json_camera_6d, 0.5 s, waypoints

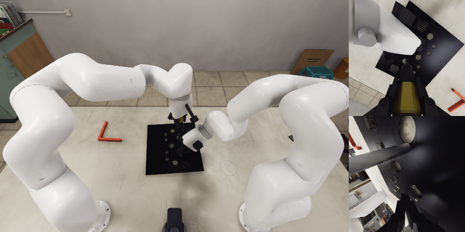R 38 178 860, -70 63 34, 71 56 42, 6. L 27 13 803, 0 66 75, -81 44 -40, 33. Camera 806, 0 -66 -75
{"right": {"position": [0.038, 0.178, 0.860], "rotation": [-0.077, -0.533, 0.842, 0.711, 0.563, 0.421], "gripper": 0.006}, "left": {"position": [0.027, 0.013, 0.803], "rotation": [0.592, 0.604, -0.533, -0.806, 0.441, -0.396], "gripper": 0.033}}

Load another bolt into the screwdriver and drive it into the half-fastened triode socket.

{"right": {"position": [0.037, 0.182, 0.862], "rotation": [-0.072, -0.526, 0.847, 0.714, 0.566, 0.412], "gripper": 0.006}, "left": {"position": [0.027, 0.011, 0.799], "rotation": [0.592, 0.604, -0.533, -0.806, 0.441, -0.395], "gripper": 0.000}}
